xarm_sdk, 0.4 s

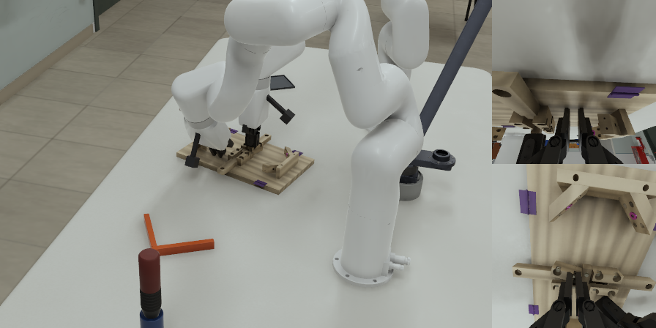R 387 -40 63, 0 -1 -100, 20 98 -1, 5. L 468 6 43, -12 -53 -84, 97 -24 1, 11. Camera 65 1464 896, 19 -84 -51, -97 -24 4
right.set_servo_cartesian([387.0, -39.9, 63.3, -179.6, -0.1, 168.4])
right.set_gripper_position(44)
left.set_servo_cartesian([468.0, 6.2, 42.7, 179.4, 32.9, 75.8])
left.set_gripper_position(105)

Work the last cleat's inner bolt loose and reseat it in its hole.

right.set_servo_cartesian([387.3, -40.1, 63.5, -179.6, 0.0, 168.4])
right.set_gripper_position(0)
left.set_servo_cartesian([462.2, 8.4, 27.7, 180.1, 32.6, 76.3])
